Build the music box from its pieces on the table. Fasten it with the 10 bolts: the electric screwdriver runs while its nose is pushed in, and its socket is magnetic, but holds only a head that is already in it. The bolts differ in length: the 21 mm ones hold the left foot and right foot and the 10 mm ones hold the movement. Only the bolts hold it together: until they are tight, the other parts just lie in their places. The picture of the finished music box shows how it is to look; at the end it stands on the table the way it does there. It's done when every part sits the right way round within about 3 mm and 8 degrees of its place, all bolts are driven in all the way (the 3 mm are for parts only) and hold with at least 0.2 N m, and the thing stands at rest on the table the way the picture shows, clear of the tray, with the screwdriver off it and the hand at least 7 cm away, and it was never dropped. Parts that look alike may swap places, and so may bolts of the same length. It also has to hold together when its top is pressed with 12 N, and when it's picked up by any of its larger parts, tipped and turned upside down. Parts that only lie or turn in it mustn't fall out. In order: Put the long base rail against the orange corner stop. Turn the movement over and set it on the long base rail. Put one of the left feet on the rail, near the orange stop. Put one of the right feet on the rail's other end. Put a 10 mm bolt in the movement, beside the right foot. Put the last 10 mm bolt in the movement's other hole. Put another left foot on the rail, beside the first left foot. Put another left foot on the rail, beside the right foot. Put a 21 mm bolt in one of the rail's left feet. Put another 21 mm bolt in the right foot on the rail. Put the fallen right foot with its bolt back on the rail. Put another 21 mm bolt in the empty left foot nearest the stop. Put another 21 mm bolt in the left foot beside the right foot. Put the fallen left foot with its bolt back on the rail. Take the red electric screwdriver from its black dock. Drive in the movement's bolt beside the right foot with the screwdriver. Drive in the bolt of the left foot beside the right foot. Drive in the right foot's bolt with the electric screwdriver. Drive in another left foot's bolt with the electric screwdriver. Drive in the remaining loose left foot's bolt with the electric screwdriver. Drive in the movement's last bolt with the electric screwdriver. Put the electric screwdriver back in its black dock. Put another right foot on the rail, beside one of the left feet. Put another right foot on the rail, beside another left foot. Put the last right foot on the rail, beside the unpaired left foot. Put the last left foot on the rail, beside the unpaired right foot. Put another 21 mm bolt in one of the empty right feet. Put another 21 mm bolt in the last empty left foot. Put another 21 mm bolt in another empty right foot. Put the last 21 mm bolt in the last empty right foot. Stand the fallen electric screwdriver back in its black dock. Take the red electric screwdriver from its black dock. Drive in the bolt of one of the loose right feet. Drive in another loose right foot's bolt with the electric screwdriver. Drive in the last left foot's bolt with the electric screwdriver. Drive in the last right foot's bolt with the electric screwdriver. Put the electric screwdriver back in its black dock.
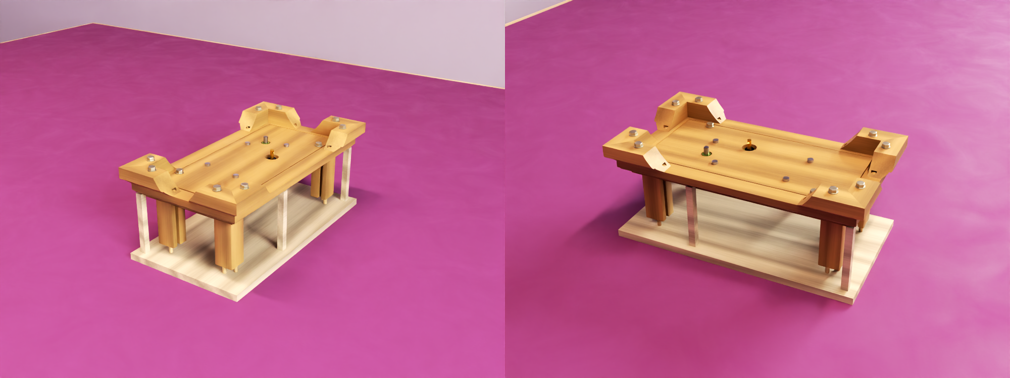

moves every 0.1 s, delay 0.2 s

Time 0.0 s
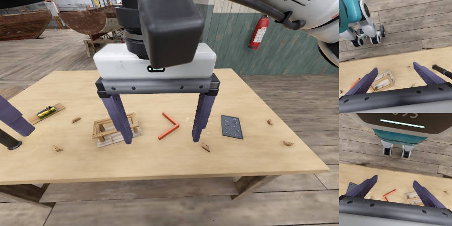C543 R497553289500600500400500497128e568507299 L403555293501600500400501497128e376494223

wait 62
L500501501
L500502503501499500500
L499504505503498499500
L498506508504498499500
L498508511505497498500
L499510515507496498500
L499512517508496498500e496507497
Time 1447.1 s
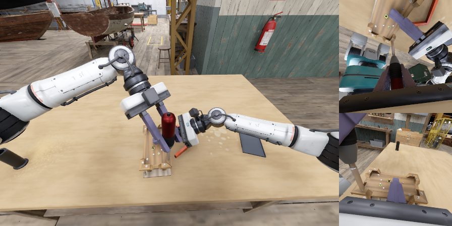C543 R487606322411545491491500600000e607562285 L505574297550570449573499569036e410543291

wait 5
L500501500
L500499500
L500499501
L501499502
hold
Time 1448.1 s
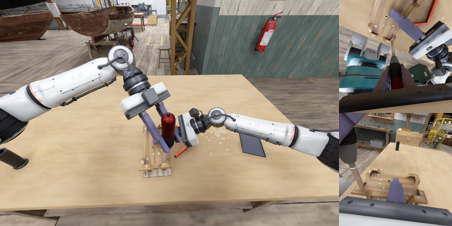C543 R487606322411545492491500600000e607562285 L505574297549570449573499569036e410543291

L501501502
hold
L500502501
hold
hold
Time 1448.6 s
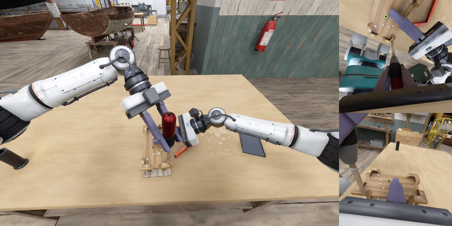C543 R487606322411545492491500600000e607562286 L506574297549570448573500569036e411543292

hold
hold
hold
L500502501
L500504500
hold
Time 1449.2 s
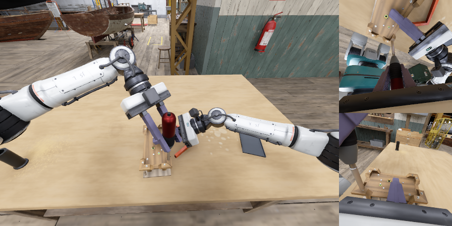C543 R487606322411545492491500600000e607562286 L506574297549570448573500569036e411543291

hold
L500504501
hold
hold
L499504500
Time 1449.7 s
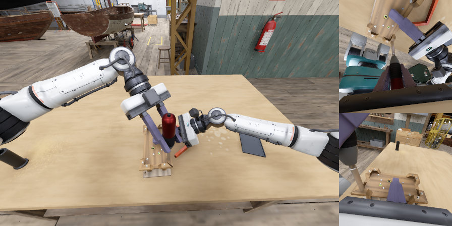C543 R487606322411545492491500600000e607562286 L506575297550570449573498569036e411544291

L499505500
hold
hold
hold
hold
